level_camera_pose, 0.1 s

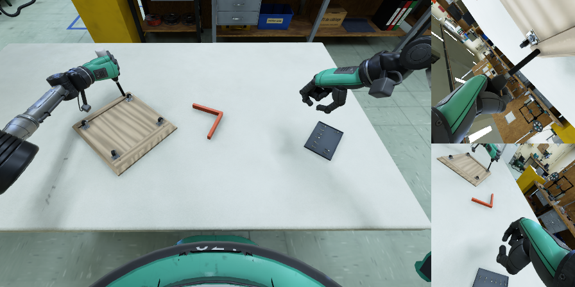R 270 370 358, 0 100 0, -71 0 71, 2, tips 17 35 106, 18 59 108, 6 43 74, -10 40 66, -22 39 60. L -406 415 649, -26 11 96, -96 -15 -25, 0, tips 35 -64 102, 20 -38 68, 5 -36 68, -10 -32 63, -22 -31 61. Base. Head 0 52. Camera 562, 0 84 55, 100 0 0
R567592339500600500429500571002t500500500i500500500m500500500r500500500l500500500 L399604412474511596404485475000t500500500i500500500m500500500r500500500l500500500 B500500500 E500500

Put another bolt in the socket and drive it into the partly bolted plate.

R567593340500600499429500571001i499500500m500501500r500501499 L399605412474510596404485475000t500498500i501491489m500492492r499491491l500492488
